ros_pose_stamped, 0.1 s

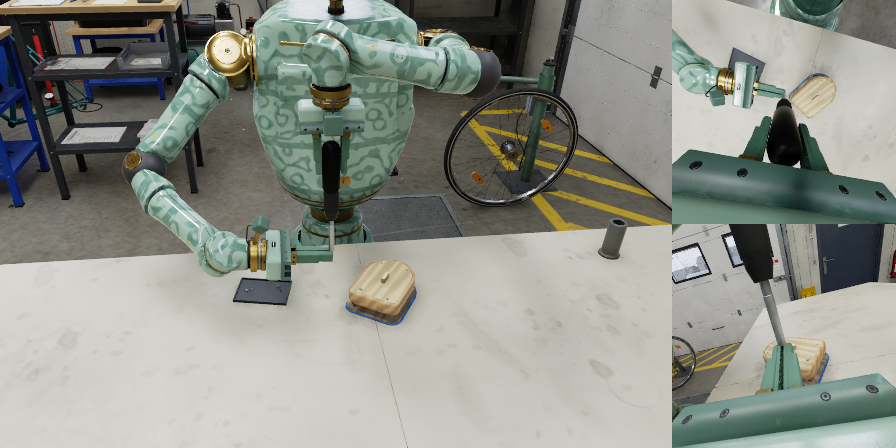R 453 -60 117, 1 100 -7, 100 -1 0, 2. L 454 -51 313, 0 0 -100, 0 100 0, 35. Camera 1355 -145 756, -84 10 -53, 11 99 0
right_pose: {position: {x: 0.4534, y: -0.0597, z: 0.1174}, orientation: {x: -0.520, y: -0.516, z: -0.482, w: 0.480}}
right_gripper: {position: 0.0021}
left_pose: {position: {x: 0.4537, y: -0.0505, z: 0.3135}, orientation: {x: -0.001, y: -1.000, z: -0.001, w: 0.001}}
left_gripper: {position: 0.0346}

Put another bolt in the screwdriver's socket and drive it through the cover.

right_pose: {position: {x: 0.4531, y: -0.0596, z: 0.1176}, orientation: {x: -0.519, y: -0.516, z: -0.482, w: 0.482}}
right_gripper: {position: 0.0034}
left_pose: {position: {x: 0.4536, y: -0.0503, z: 0.3134}, orientation: {x: -0.001, y: -1.000, z: 0.001, w: 0.002}}
left_gripper: {position: 0.0246}
